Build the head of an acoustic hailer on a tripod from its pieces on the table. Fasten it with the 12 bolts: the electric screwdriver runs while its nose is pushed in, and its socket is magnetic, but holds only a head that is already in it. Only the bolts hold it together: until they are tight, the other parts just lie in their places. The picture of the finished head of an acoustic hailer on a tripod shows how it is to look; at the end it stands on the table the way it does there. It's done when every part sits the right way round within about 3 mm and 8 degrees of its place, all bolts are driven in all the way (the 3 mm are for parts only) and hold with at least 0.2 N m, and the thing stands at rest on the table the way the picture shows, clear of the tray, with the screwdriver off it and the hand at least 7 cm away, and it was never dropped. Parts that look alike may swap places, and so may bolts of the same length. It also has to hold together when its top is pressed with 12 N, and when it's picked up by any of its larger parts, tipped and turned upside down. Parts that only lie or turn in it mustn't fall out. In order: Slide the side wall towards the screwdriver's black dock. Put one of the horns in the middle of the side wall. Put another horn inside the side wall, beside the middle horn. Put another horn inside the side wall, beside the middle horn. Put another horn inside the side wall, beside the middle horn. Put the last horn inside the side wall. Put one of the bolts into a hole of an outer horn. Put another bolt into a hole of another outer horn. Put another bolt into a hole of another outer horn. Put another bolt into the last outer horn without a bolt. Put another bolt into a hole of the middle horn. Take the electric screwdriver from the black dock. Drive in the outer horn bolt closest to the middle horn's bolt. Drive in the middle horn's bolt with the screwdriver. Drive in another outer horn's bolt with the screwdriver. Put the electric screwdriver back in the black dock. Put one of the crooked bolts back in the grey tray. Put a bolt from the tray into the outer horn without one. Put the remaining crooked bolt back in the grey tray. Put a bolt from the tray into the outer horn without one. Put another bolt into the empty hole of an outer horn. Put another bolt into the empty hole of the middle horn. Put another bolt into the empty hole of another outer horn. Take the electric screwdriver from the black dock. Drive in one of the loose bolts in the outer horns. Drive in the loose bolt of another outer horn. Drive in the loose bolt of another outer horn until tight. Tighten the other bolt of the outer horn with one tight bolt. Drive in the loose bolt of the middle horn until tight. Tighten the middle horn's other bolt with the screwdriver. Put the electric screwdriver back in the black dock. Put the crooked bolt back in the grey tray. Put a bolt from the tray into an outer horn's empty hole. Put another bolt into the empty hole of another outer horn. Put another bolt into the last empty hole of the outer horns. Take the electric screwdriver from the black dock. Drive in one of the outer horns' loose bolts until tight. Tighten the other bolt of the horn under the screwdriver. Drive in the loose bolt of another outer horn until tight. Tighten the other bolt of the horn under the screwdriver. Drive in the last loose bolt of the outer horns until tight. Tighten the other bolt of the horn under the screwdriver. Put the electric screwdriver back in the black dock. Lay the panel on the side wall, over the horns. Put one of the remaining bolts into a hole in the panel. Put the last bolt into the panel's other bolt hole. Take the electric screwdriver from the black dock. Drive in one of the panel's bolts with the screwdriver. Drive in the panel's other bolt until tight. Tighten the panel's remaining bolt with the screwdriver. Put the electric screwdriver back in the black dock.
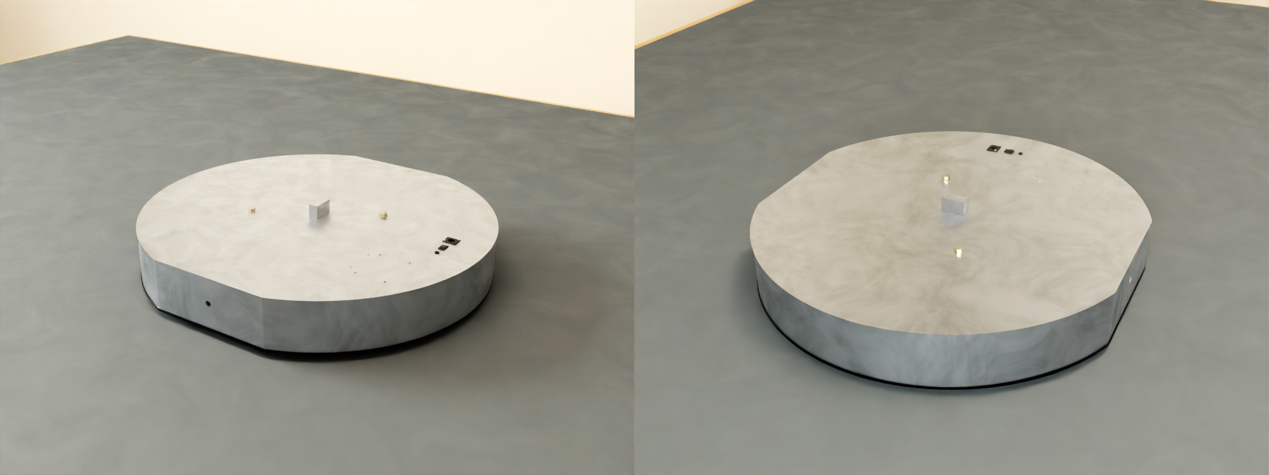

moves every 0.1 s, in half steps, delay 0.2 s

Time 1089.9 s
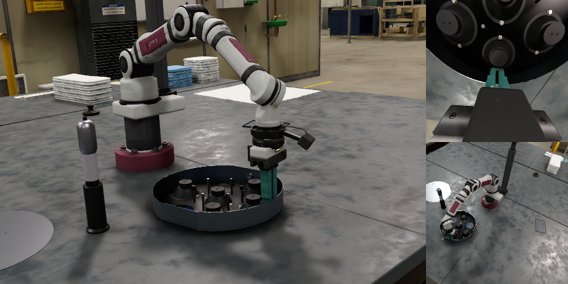C516 R523604484500600501563499578006

hold
hold
hold
hold
hold
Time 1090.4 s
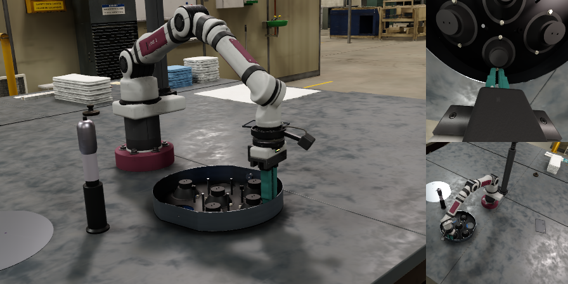C516 R523604484500600502563499578006

hold
hold
hold
hold
hold
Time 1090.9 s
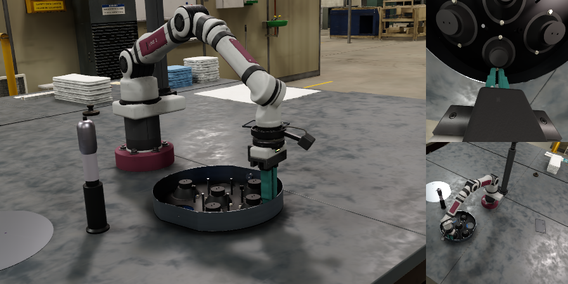C516 R523604484500600502563499578006

R498504502
hold
hold
hold
hold
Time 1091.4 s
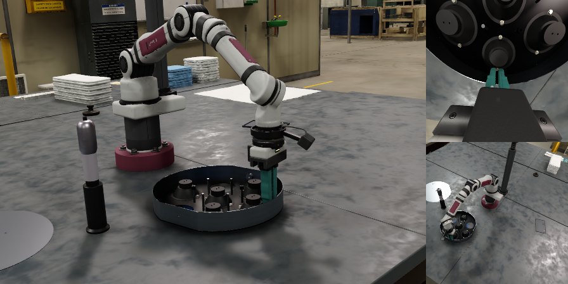C516 R523604484500600501563499578006

hold
R498506502
hold
R500504502
hold
